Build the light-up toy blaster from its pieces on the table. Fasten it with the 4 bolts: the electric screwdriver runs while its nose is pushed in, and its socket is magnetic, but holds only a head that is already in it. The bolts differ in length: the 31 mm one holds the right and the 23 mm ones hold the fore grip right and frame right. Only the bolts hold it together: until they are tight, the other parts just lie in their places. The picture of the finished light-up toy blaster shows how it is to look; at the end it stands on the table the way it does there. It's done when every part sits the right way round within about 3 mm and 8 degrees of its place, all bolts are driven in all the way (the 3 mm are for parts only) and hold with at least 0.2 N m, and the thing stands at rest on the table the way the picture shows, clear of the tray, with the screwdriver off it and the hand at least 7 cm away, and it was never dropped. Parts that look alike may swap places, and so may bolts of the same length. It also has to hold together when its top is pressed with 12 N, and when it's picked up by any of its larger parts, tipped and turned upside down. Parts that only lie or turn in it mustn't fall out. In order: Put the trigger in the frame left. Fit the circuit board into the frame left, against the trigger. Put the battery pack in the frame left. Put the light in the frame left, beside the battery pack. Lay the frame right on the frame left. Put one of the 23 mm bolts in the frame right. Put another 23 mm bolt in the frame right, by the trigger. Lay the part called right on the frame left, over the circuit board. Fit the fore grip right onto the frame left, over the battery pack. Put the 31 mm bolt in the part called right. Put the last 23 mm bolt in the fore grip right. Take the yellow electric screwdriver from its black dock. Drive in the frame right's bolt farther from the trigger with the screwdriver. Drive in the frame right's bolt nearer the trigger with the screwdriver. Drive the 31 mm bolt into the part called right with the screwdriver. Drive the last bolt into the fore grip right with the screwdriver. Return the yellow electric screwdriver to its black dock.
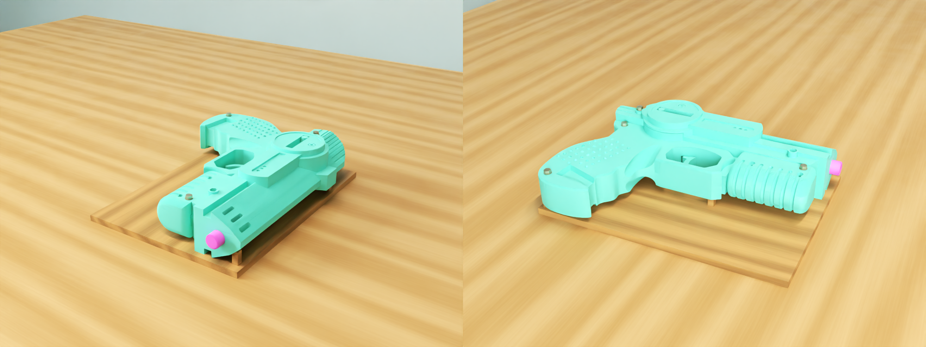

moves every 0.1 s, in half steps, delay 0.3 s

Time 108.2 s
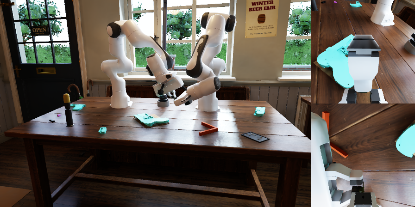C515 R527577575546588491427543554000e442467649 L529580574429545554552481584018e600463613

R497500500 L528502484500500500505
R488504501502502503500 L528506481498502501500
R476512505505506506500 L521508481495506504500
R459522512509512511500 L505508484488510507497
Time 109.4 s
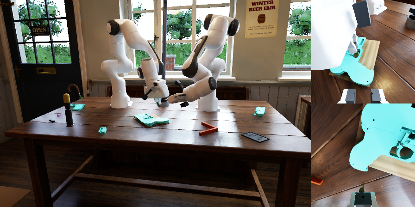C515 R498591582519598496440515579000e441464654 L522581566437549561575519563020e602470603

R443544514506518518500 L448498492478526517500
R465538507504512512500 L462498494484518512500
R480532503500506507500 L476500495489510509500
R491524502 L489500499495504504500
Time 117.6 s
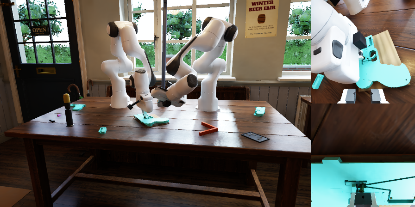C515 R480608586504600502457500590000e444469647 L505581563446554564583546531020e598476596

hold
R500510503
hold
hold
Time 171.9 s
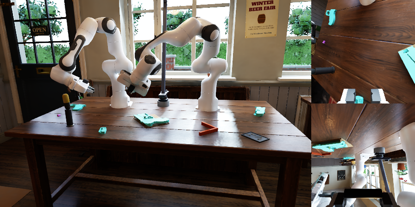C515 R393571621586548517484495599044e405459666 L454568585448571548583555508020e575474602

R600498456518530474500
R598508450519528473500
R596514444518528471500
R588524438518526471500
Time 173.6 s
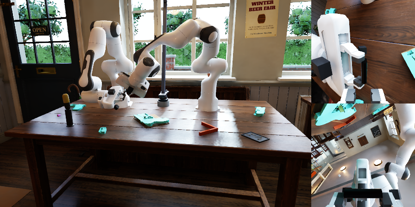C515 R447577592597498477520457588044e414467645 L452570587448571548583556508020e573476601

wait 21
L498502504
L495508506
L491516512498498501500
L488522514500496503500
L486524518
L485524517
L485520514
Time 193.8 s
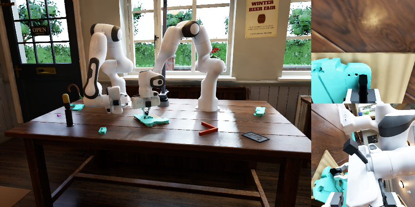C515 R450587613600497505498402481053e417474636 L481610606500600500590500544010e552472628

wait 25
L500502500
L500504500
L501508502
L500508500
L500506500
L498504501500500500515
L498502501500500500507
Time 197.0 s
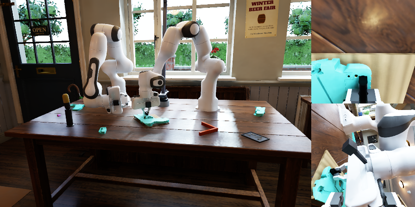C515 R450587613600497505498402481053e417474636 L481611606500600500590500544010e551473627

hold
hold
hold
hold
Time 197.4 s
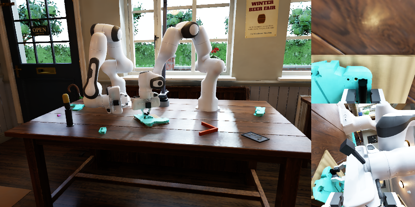C515 R450587613600497505498402481053e417474636 L481612606500600500590500544025e551473627

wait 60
R496500501498500501500 L500498500
R486502501492500503500 L500494500
R470504500486498508500 L500488500
R450506503478496514500 L503482500
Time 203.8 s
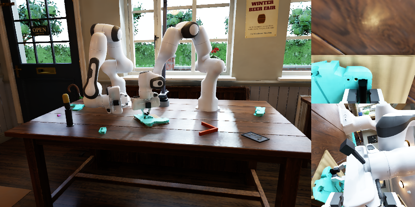C515 R450587613600497505498402481053e417474636 L481612606500600500590500544017e551473627

R429508506469496519500 L503472500
R412512510461494522500 L501466502
R400514511457490526500 L498464501e519482518
R396516509455488527500 L498472501
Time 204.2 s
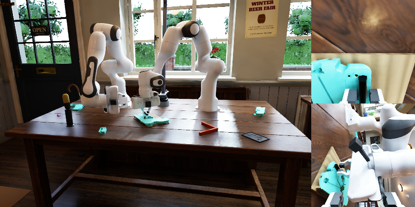C515 R444587614600504506504400491053e415472638 L481610606500600500590500544017e552472628

R395516507455486527500 L497480500
R394516506458484527500
R392514504458482527500
R395514505458478527500
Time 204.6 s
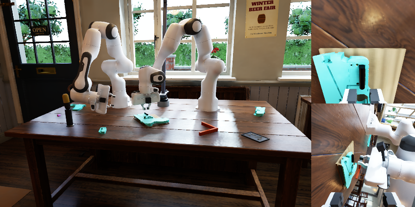C515 R421591616596526508523406526053e409469644 L481603606500600500590500543017e557468631

R396514506459476529503
R394514506461474528500
R392514507463474528506e490502500
R390514508465472527500
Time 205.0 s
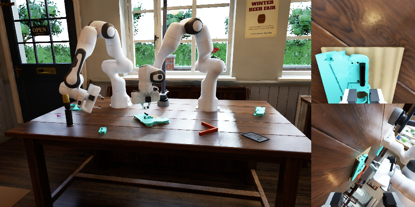C515 R399594617588546509534425557053e405467647 L481602606500600500590500544017e557468631

R390512508466468528500
R390514508466466528500
R392514507468466527500
R392516507471464527500
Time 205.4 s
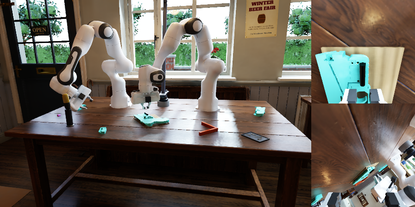C515 R379596618577563509533448579059e403468647 L481602606500600500590500544017e557468631

R392518507473462528504
R392518510476462528500
R392516510476460528500
R390514508477458530497
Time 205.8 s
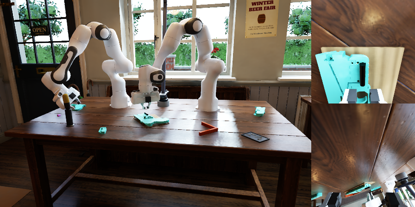C515 R356599620562578509518474595059e399470647 L481602606500600500590500544017e557468631

R396514506481460527500
R411512505485466524500
R428508505489472519500
R450506503491480514500
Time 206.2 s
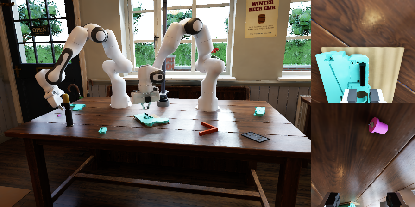C515 R333602622542590510492493599063e394473644 L481602606500600500590500544017e557468631

R470504503494488509500
R487502500
hold
hold
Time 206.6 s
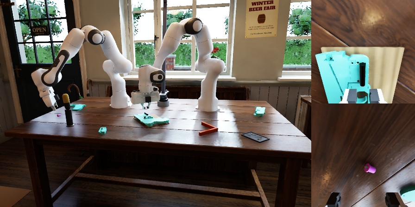C515 R317604623528596508471500596060e389476643 L481602606500600500590500544017e557468631

hold
hold
hold
hold
hold
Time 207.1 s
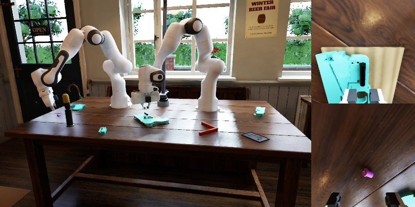C515 R315604623526596508469500595060e389477643 L481602606500600500590500544017e557468631

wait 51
R501500502501504502500
R501500502502510503500
R501502502504520505500
R502502503505530506500e511500491
R504504505506542508500
R506504505506550508500
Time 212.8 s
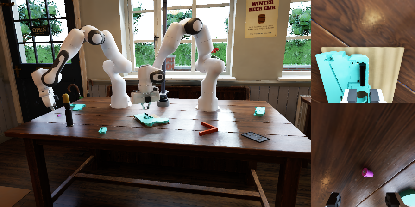C515 R316604624525596508474499597060e389476643 L481602606500600500590500544017e557468631

R505506506506554508500
R504506505506554511491
R505508506507554510500
R508506507506554508476
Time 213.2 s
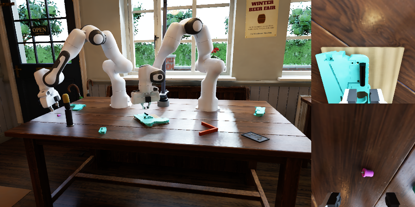C515 R317605625521598504512493599060e392476642 L481602606500600500590500544017e557468631

R506506508503554508500
R503504508503554508489
R503506508502554506500
R506506505502554506500
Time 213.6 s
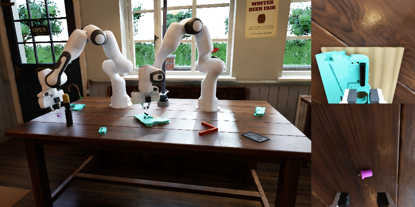C515 R318606626516599501547491588036e394476640 L481602606500600500590500544017e557468631

R506506508502554506500
R505506506502554506500e515504486
R504508509501554504500
R506506508500554503503
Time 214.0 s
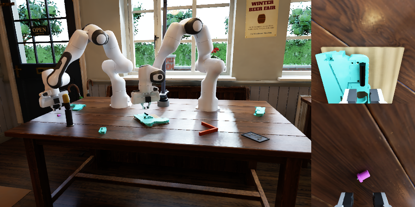C515 R319607627510599497582494558026e397476639 L481602606500600500590500544017e557468631

R505506506498554504500
R506506505498554504496
R506508508497556502500
R503506508497556502500
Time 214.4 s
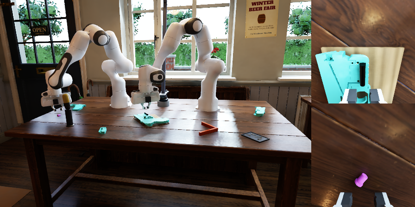C515 R320609629506600494597496525029e399476638 L481602606500600500590500544017e557468631

R505506506497550502500
R504504505497544502500
R504504505498534501500
R502502503498522501500
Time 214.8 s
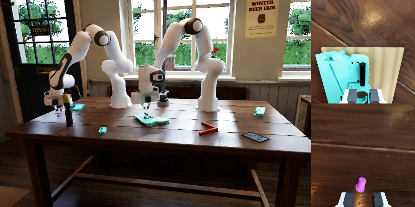C515 R321610630500600490598498479025e401477636 L481602606500600500590500544017e557468631

R501500502498512501500
hold
hold
hold
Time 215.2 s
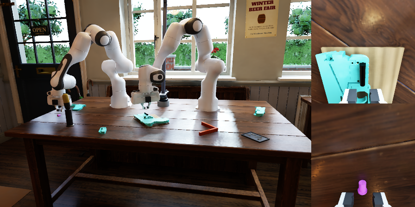C515 R321611631497599489592499462025e401477636 L481602606500600500590500544017e557468631

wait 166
R499500498499500498504
R496500491496500501500
R492500483492500503503
R490506477489500506500
R486512475489500509500
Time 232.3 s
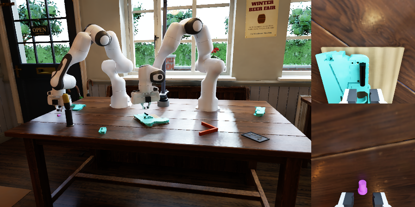C515 R321611631497599489592498461025e401477636 L481602606500600500590500544017e557468631

R489520479492500506500
R493522485494500502500
R496522491
R498520494
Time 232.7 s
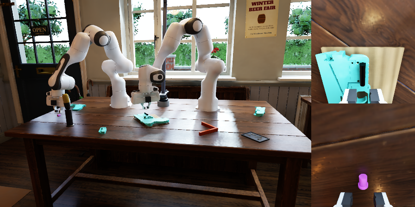C515 R319612626492598482592500461028e398479635 L481602606500600500590500544017e557468631

R499514496
R500508500
R500504500
R500502500
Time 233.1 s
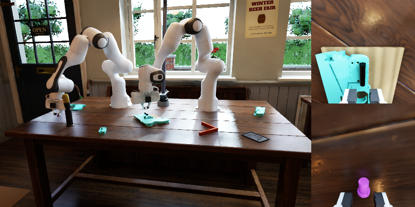C515 R318617624492598480592499461028e396482633 L481602606500600500590500544017e557468631

hold
R500500500500500500472
hold
hold
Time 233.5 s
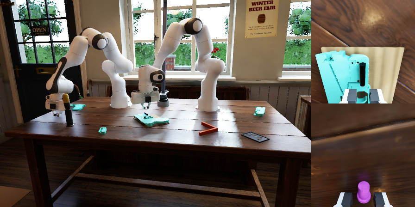C515 R318618624492598480592499461028e396483632 L481602606500600500590500544017e557468631

hold
hold
hold
hold
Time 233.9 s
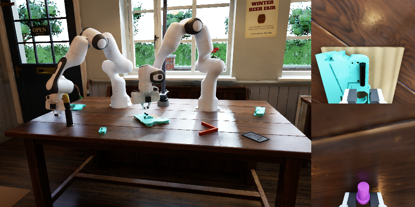C515 R318618624492598480592499461016e396483632 L481602606500600500590500544017e557468631

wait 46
R500498500 L500498500
R500490500 L499496498501504502500
R502480499 L496492498504508505500
R506470498e518478514 L492488499508510507500
R515462496498500497500 L487484500512514509500
R528456491493502490500 L485480497514518512500
R549456485488504484500 L482476493515520516500
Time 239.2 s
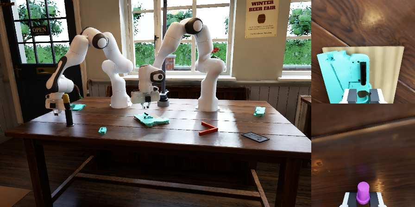C515 R318616624492598480592499461016e397481634 L481601606499600501591501541017e558468631

R571462478483504478500 L480472493515522516500
R591468474480502470500 L480472493515522516500
R601474473477502467500 L480472493515522519500
R607476471478504464500 L483472491513520520504
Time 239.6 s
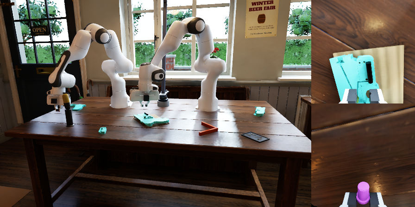C515 R324607622497597475591492460016e401473641 L478597605491599511595506530017e561467628

R609478472478504464500 L481472489513520520500
R608476470478502464500 L480472487513522523503
R607474471478502461500 L480472487511522524500
R607472471478502461500 L481470485509520526500
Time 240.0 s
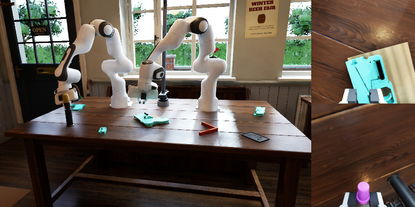C515 R344601616517590460585466461016e404464654 L474591604481595523598516515017e564466624

R608474470479502463500 L481470485508520527500
R607476469481500462500 L483470481507520530503
R604476468481498462500 L481470479506520531500
R603472469481500462500 L482470476504518532500
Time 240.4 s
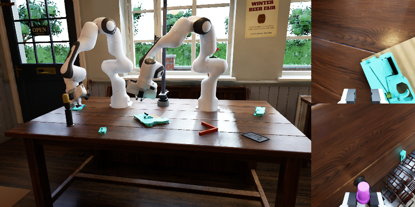C515 R370595610540573445570437467016e407458667 L469584600467588535594535499020e569467618

R604472468481500462500 L481470475504518532500e515508476
R605476470482498461500 L484472472502516532500
R607478469482496461500 L485470471500516533500
R607478469482496461500 L487470473498514534500
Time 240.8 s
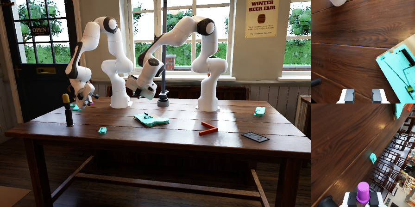C515 R389590604555555437553419476016e408458668 L465578597456579542584553489023e572468614

R605474470482496461500 L485472471498512534500
R604472471484496459500e521518446 L486478475497512530500
R604472471485494461500 L484488482498508524500
R599476472485494464500 L479498496499506518500
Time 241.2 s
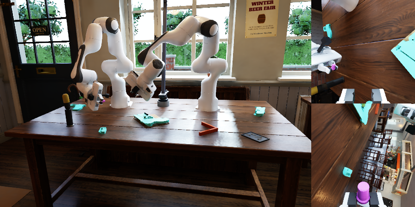C515 R414584596570526433525404489016e410460660 L462571590442566548564573478023e576470608

R587480476486494468500 L478508507500504513500
R572486482489496473500 L477512510
R550490487493498480500 L483512511
R531492491495498486500 L489510509
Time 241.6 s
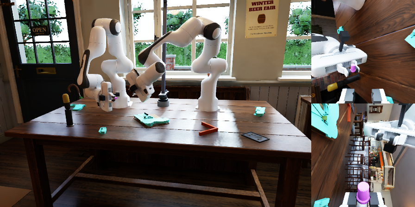C515 R436579590576499435498400500016e416465649 L458569588435556551550582473023e577474602

hold
hold
L500500500
hold
